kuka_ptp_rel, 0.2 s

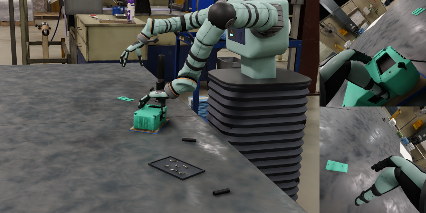R joints 35 72 -33 119 68 -81 76, 488 -301 149, 0 0 -100, 100 0 0, 78, tips 13 -7 104, 18 82 106, 3 86 105. L joints 95 55 -134 108 135 38 -39, 499 166 52, 18 -22 -96, -84 47 -27, 80, tips 11 7 104, 17 -86 105, 3 -85 107. Torso joints 246. Base. Camera 910 1851 566, -24 -93 -27, -97 25 3

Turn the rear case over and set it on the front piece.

R: PTP_REL {A1 -0.08, A2 0.09, A3 0.05, A4 0.10, A5 -0.01, A6 0.05, A7 0.03}
R: GRIP(78.4)
L: PTP_REL {A1 0.16, A2 -0.25, A3 -0.16, A4 0.37, A5 0.32, A6 0.57, A7 -0.45}
L: GRIP(64.5)
L: SET_thumb({thumb_x 0.7, thumb_y 1.3, thumb_z -0.1})
